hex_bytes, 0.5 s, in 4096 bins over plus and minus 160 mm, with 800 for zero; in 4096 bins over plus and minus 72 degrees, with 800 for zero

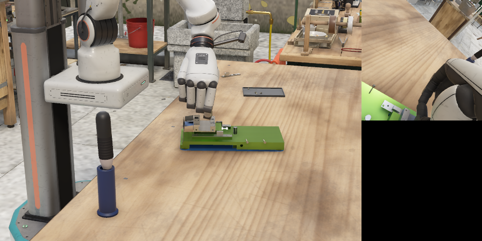R 73 564 1573, 0 100 1, -9 1 -100, 0, tips 24 59 154, 27 75 156, 9 63 95, -14 59 84, -30 58 77. Base. Camera 1415, 0 34 94, 100 0 0

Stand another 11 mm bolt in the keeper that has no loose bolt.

9CC7518D97F58047F4FFF80080080080C7F57F6800800800800800800800800800800800800
